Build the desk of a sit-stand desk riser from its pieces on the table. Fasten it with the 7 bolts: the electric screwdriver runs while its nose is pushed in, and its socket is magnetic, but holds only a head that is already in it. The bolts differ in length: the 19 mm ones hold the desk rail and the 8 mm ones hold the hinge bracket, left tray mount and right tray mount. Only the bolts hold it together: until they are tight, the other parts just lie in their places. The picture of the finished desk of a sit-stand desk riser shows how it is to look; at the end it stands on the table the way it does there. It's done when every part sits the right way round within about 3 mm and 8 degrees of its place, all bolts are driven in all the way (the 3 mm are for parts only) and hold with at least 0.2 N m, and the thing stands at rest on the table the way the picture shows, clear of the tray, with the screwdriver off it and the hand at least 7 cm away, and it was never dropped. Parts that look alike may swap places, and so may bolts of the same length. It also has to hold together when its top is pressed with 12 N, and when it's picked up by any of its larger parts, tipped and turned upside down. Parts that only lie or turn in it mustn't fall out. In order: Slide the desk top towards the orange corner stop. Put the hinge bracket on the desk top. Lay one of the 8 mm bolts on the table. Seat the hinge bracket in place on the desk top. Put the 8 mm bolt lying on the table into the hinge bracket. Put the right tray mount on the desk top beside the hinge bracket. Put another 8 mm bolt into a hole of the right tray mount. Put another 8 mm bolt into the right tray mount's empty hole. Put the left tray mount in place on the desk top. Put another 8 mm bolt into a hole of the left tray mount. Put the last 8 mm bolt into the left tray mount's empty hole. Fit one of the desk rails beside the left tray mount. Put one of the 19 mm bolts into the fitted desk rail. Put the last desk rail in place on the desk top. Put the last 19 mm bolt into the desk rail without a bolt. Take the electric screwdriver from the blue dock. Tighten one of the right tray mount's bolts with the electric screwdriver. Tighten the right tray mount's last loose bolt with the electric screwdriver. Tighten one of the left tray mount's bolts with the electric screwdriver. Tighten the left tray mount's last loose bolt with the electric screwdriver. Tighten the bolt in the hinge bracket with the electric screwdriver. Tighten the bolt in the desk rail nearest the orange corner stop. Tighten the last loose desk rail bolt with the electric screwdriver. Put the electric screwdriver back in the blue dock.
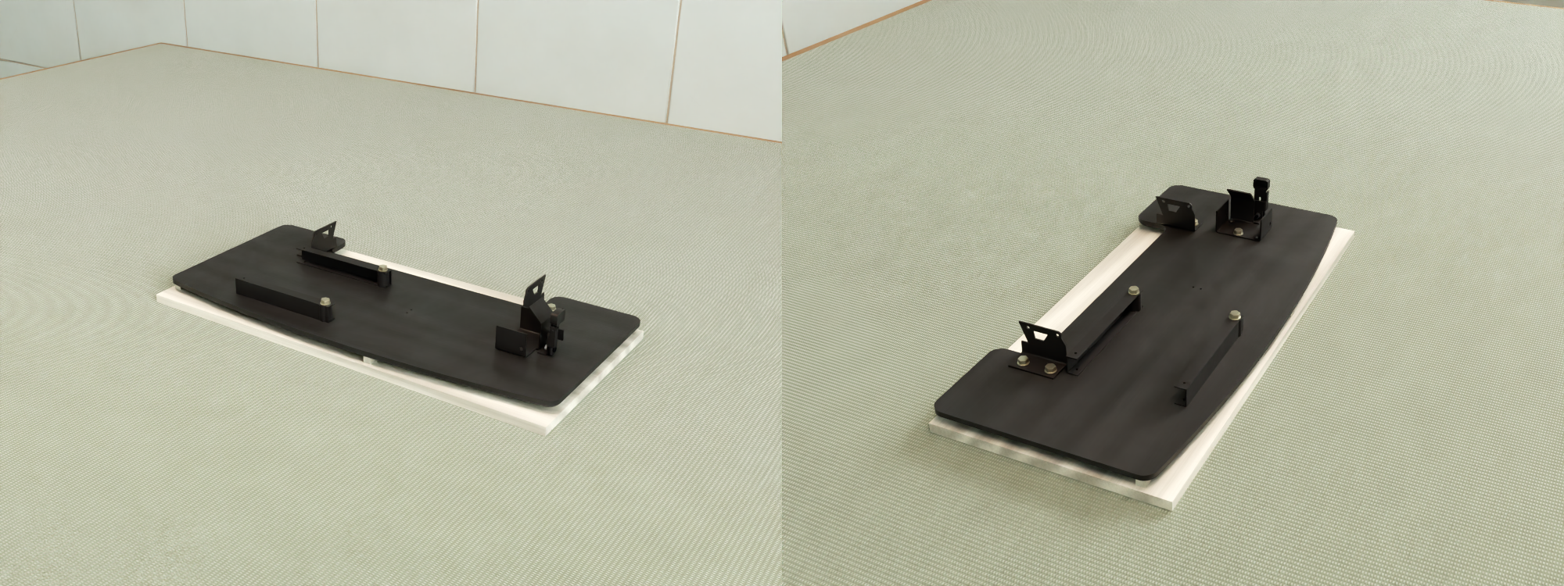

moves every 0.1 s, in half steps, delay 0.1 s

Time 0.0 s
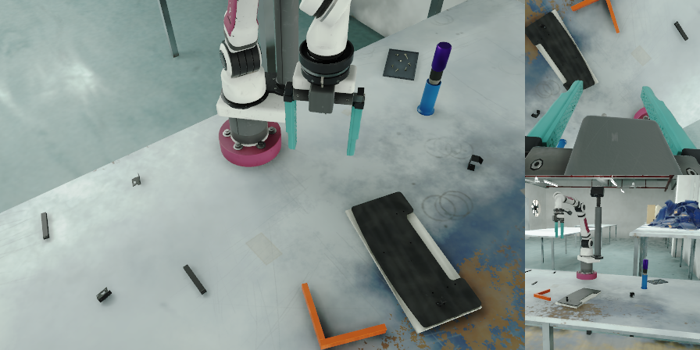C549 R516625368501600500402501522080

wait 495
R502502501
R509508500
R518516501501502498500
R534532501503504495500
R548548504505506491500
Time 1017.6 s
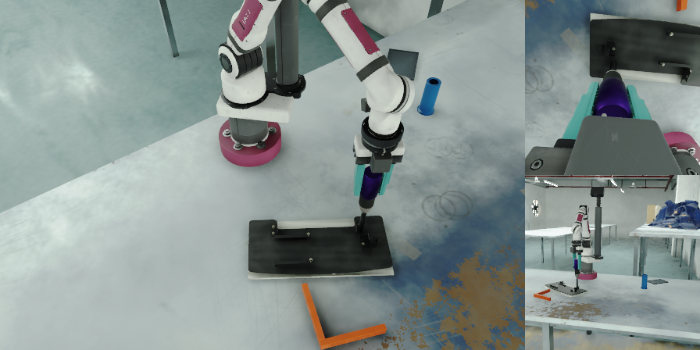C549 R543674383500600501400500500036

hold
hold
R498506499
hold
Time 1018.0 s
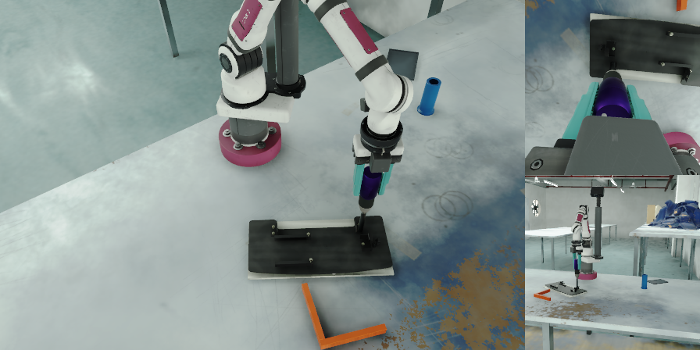C549 R543673383500600502400500500036

R501504498
hold
R503504499
R502506501
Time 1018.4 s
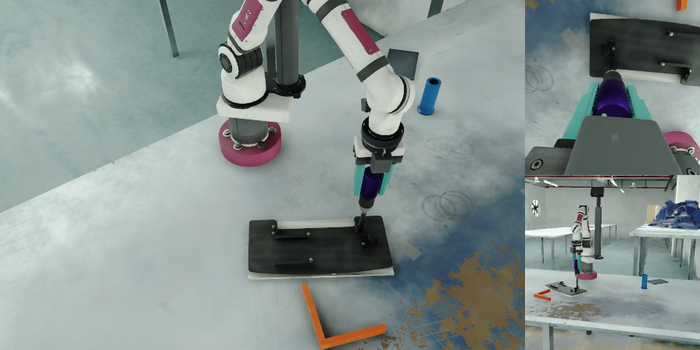C549 R543673383500600502400500500037

R501506503
hold
R500504504
R498506503
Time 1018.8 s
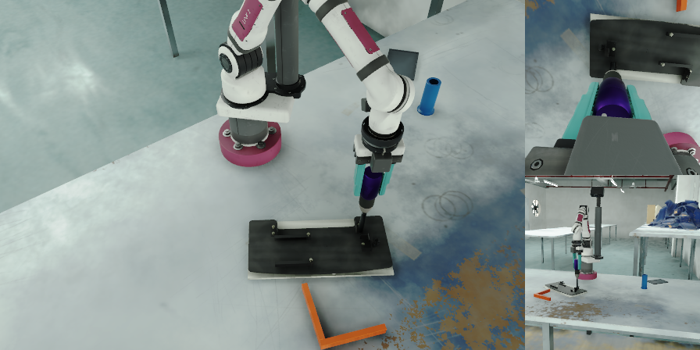C549 R543673383500600501400500500037

R497506501
hold
R498504499
R498504499
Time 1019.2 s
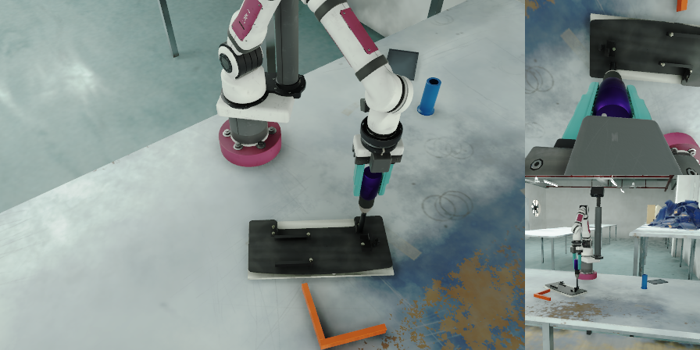C549 R543674383500600501400500500037

R499504497
hold
R501506498
R502506501
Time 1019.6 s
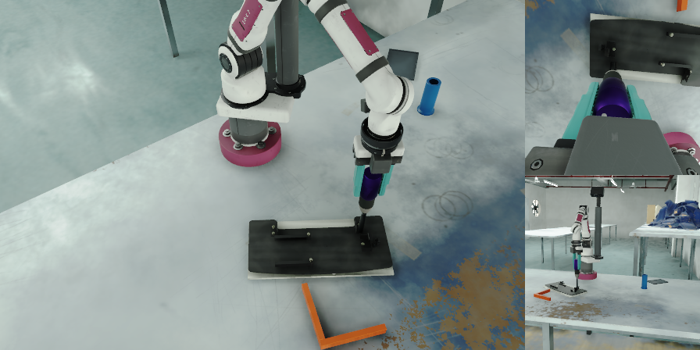C549 R543674383500600502400500500037

hold
R501504503
hold
R499504502
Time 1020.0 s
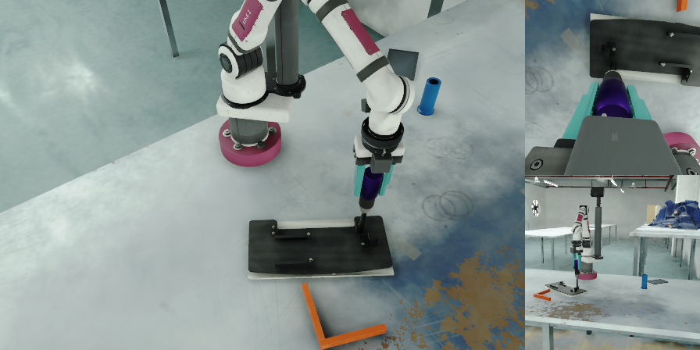C549 R544674383499600501400499500037

hold
hold
hold
hold
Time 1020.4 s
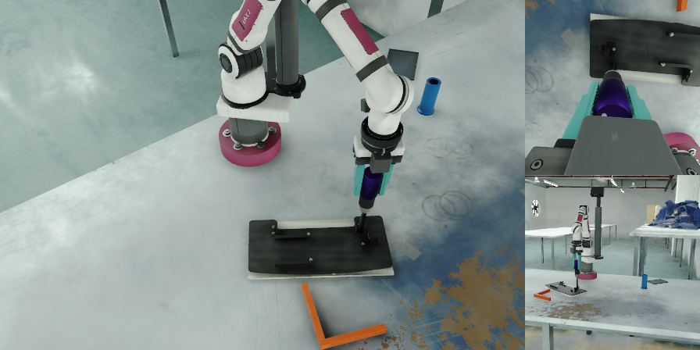C549 R543674383500600501400500500037

hold
hold
R500506500
hold
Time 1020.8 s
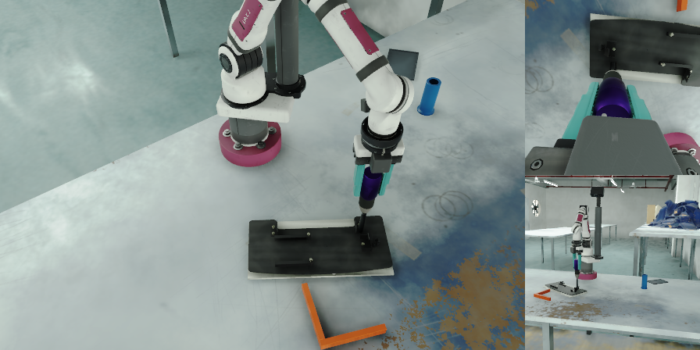C549 R543674383500600501400500500037

hold
hold
R497506501
hold
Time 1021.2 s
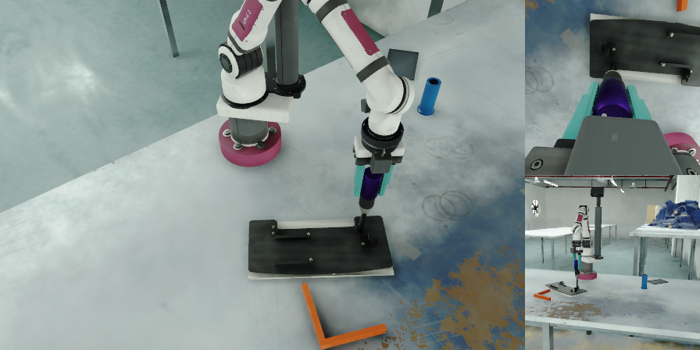C549 R543674383500600501400500500037

hold
hold
R500506500
hold
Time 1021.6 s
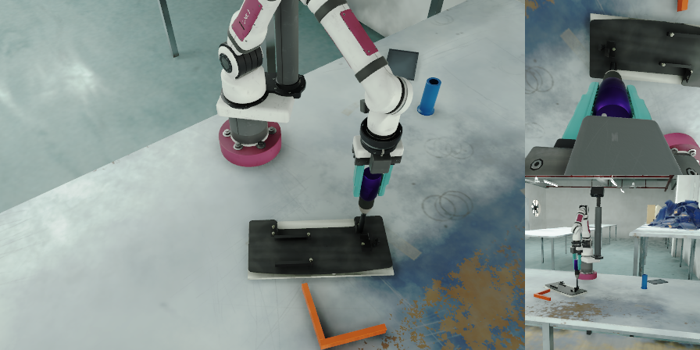C549 R543674383500600502400500500037

R499506502
hold
hold
R500506500
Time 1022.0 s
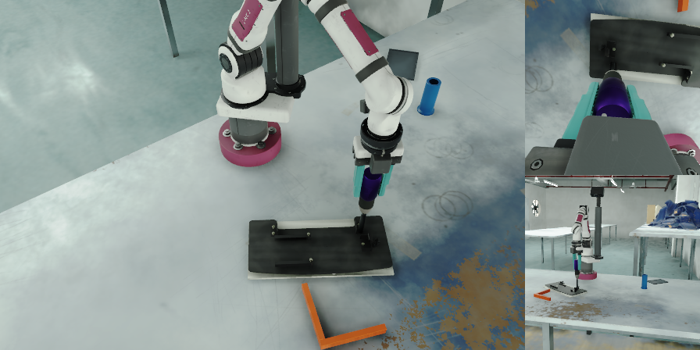C549 R543674383500600501400500499037

hold
R499506502
hold
hold
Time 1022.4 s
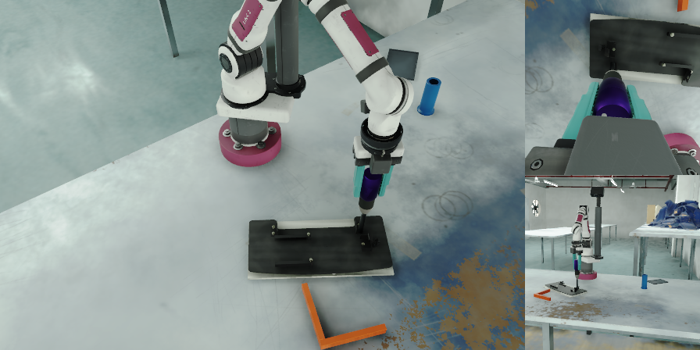C549 R543674383500600501400500500037

hold
hold
hold
hold
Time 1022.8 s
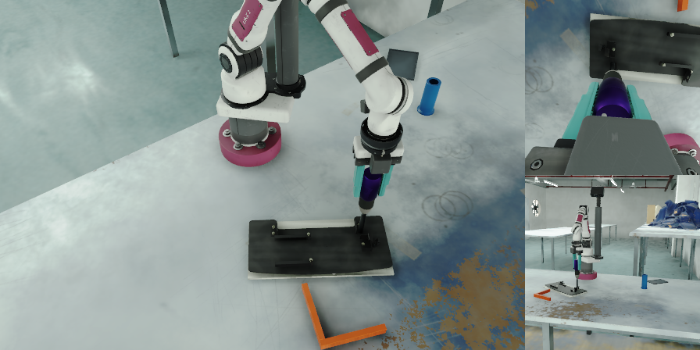C549 R543674383500600501400500500037

hold
hold
hold
hold
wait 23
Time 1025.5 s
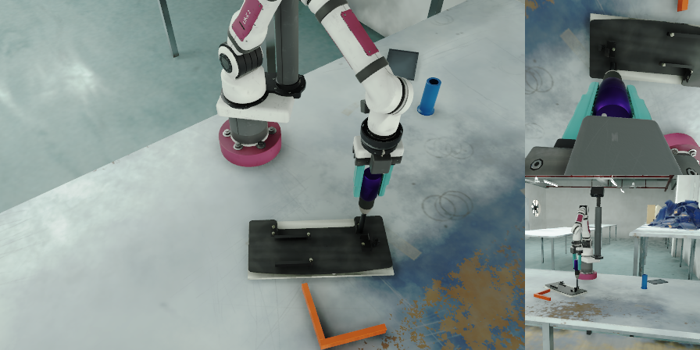C549 R543674383500600501400500500037

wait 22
R499502502
R499500502
R499498502
R503500502501500503500
R506502501502500505500
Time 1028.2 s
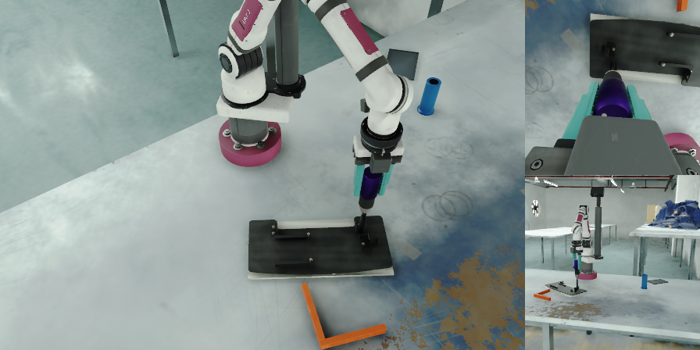C549 R543674383500600501400500500037

R509502500502500508500
R512502500501500510500
R513502501501500510500
R513502501501500510500
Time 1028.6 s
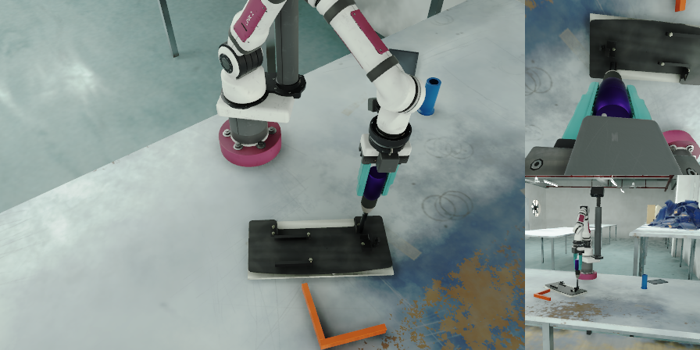C549 R545674383494600501400494500037

R513504501501500510500
R513504501501500510500
R513504501500500509500
R513504501500500509500
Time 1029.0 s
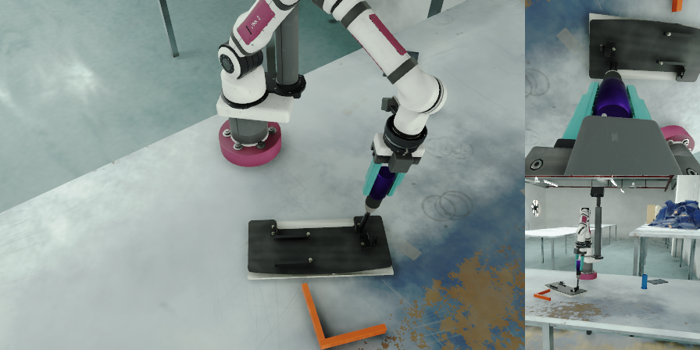C549 R548674383486599502401486500037

R515504502501500510500
R515504502501500510500
R516504500501500510500
R516504500501500510500
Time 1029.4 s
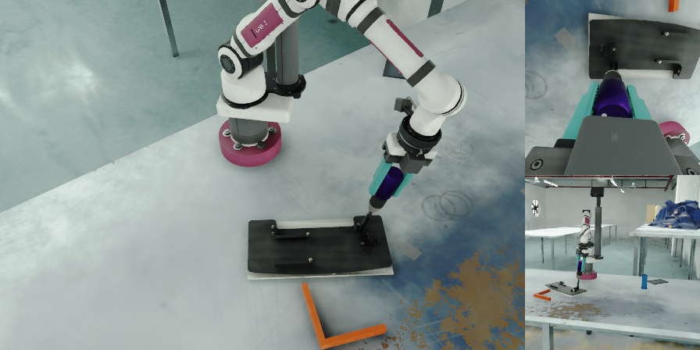C549 R551674383478597501402478500037

R516504500500500509500
R516504500500500509500
R514504499501500507500
R514504499501500507500
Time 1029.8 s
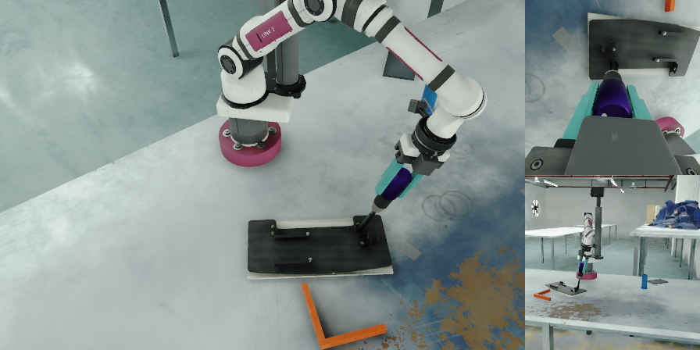C549 R555675383468595502405468500037

R514504499499500506500
R514504499499500506500
R511504497500500504500
R508502498498500503500
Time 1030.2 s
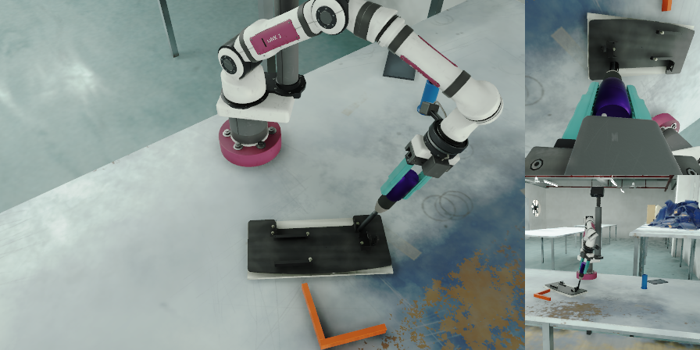C549 R557676383461592503408461500037

R505500498
R505498498498498499500
R504496497
R501494498
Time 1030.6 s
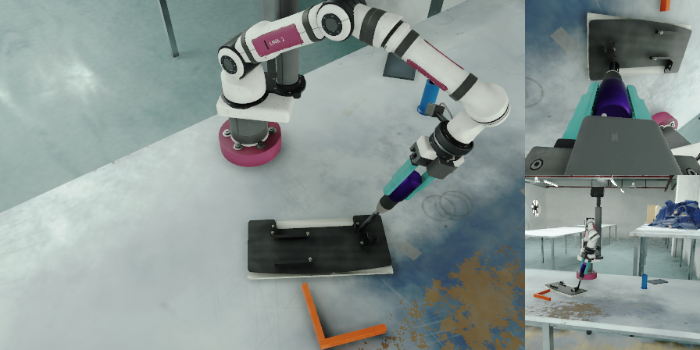C549 R558676383460591503409460500037

R498490499
R500486500
R502476501
R498466499
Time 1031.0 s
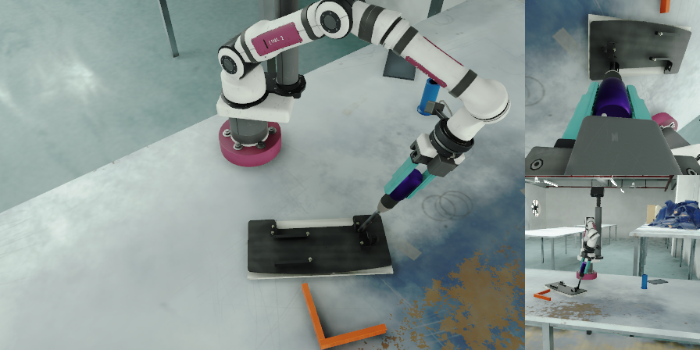C549 R558674383461592502408461500037

R488464493503500499500
R472468484505500496500
R449474476507498492500
R430478470508496491500
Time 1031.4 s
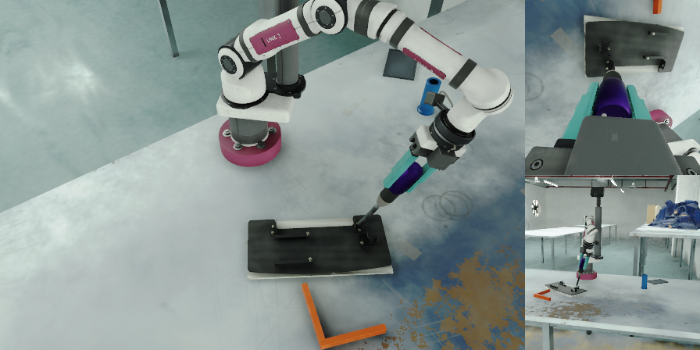C549 R554667381463593504407463499037

R418482470507496488500
R413484472507498488500
R410484481505498487500
R408484487503500486500
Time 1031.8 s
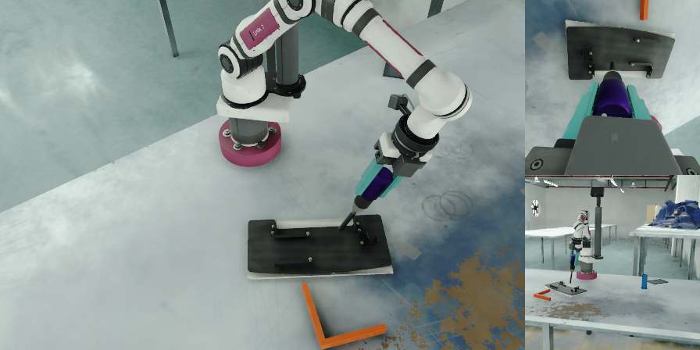C549 R539665375471596507404472495037

R408486496502500485500
R407488503502500485500
R412490510499502486500
R416492515496502486500
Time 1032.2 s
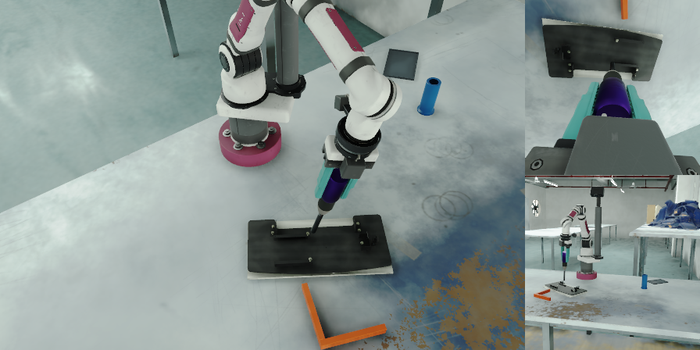C549 R520662374483598508401484495037

R420494519496504486500
R422498525494504485500
R431508528492504489500
R443520528493504492500
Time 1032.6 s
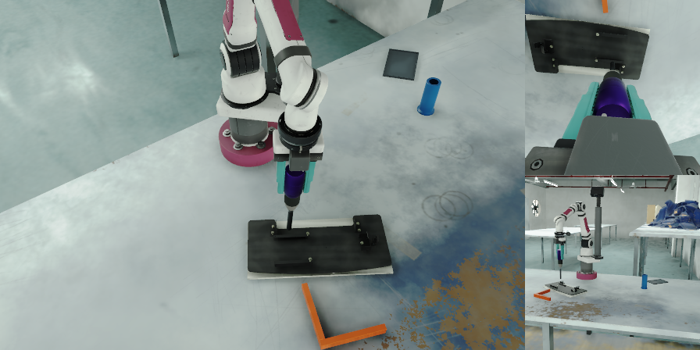C549 R503662378495600505400495497037

R459518520496504495500
R474508513497502496500
hold
R496498503
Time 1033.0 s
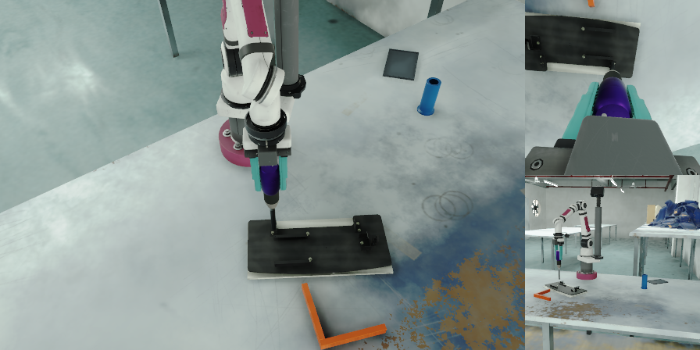C549 R494665382501600500400501500037

hold
hold
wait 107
R501506507
R502524522
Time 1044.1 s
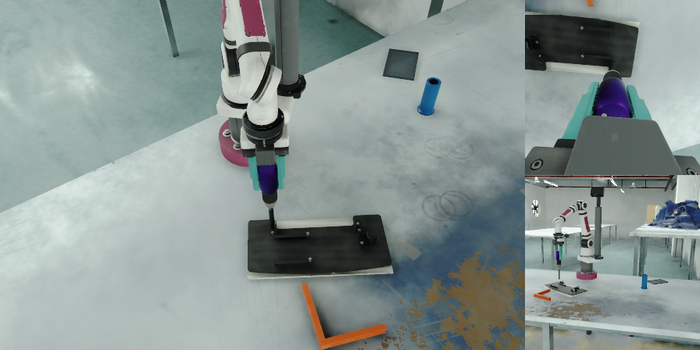C549 R494665383500600500400500500037

R499536534
R498528531
R499512518
hold
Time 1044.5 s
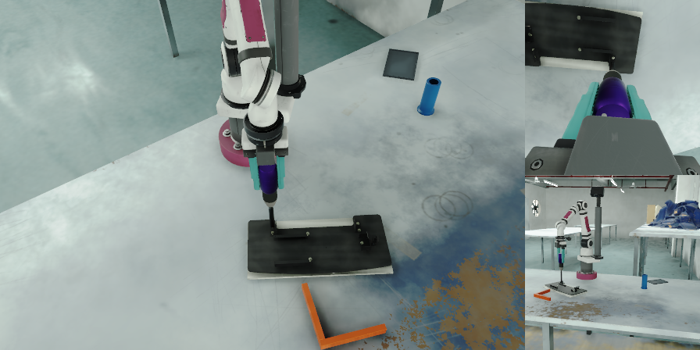C549 R494671388500600500400500500037

hold
hold
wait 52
R503500499501500503500
R505500498
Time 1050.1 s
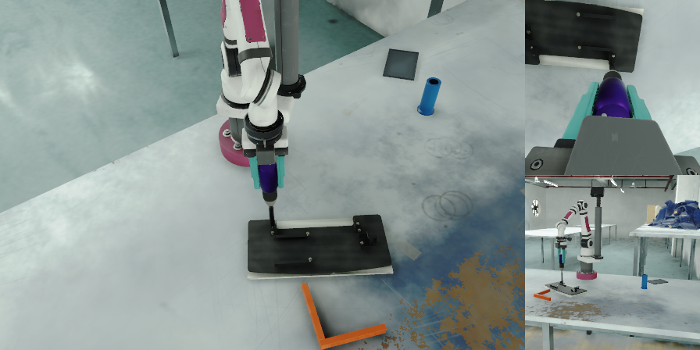C549 R494671389500600500400500500037

hold
hold
hold
hold
hold
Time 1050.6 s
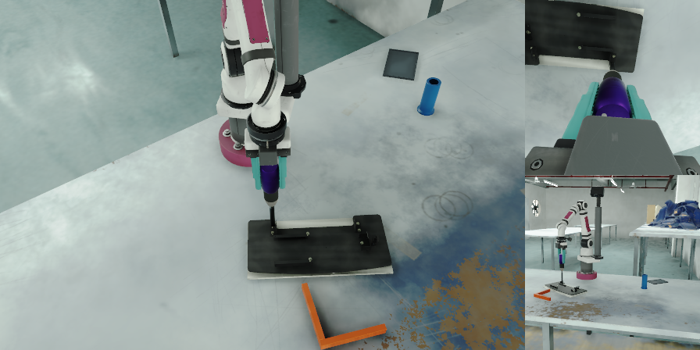C549 R494672388499600501400499500037

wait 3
R500500500
R500502500
R500504500
hold
R500500500
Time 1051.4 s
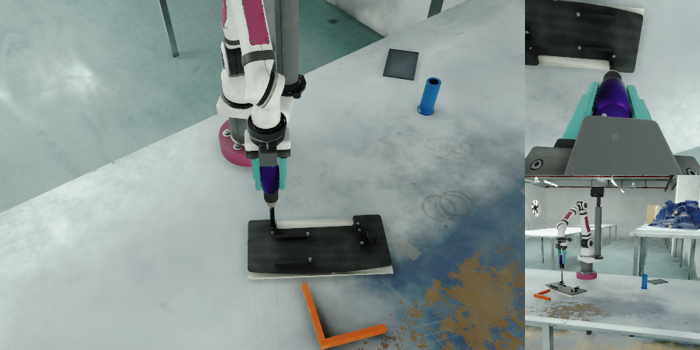C549 R494673388499600501400499500037

hold
hold
hold
hold
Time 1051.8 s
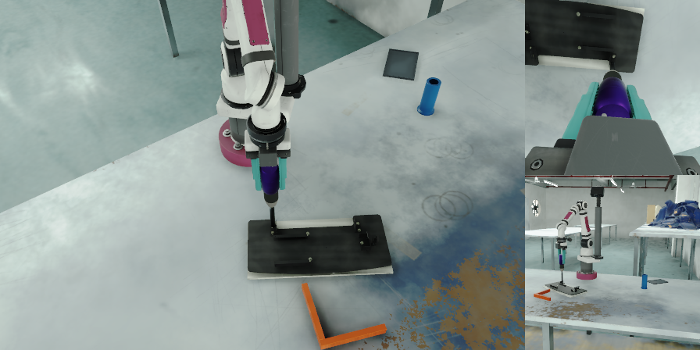C549 R494673388499600501400499500037

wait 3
R500500500
hold
hold
R498500499
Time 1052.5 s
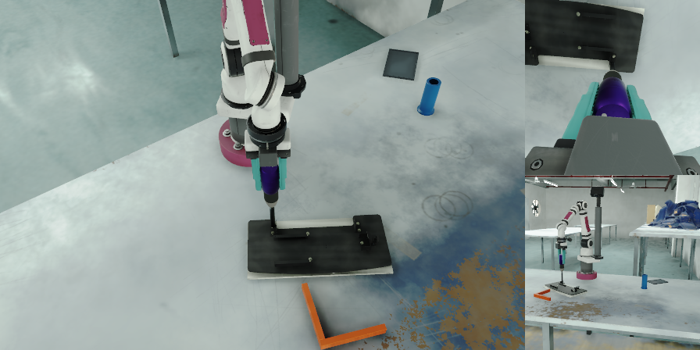C549 R494673388499600501400499500037

hold
R498500499
R498500499
R497500498
